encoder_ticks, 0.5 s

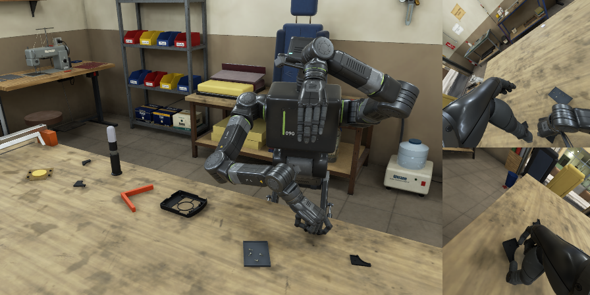R joints 69 11 -60 83 73 -72 -15, 500 83 14, -13 3 -99, 25 97 0, 25, tips 16 19 107, 16 74 108, 6 45 63, -10 43 56, -22 42 51. L joints 124 16 -72 79 -105 102 -121, 552 36 381, 0 0 -100, -100 0 0, 96, tips 15 12 123, 21 -106 124, 4 -106 125, -13 -107 122, -28 -104 102. Torso joints 180. Base. Camera 1535 84 734, -88 -26 -39, -28 96 -2
2832,2177,1365,2988,2879,1228,1880,25,16,19,107,16,74,108,6,45,63,-10,43,56,-22,42,51,3463,2231,1231,2945,857,3208,675,96,15,12,123,21,-106,124,4,-106,125,-13,-107,122,-28,-104,102,180,0,0,2048

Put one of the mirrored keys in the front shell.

2841,2245,1391,3116,2817,1199,2075,10,16,24,105,17,69,106,6,45,64,-10,44,56,-21,41,51,3463,2231,1231,2945,857,3208,675,96,15,12,123,21,-106,124,4,-106,125,-13,-107,122,-28,-104,102,180,0,0,2048
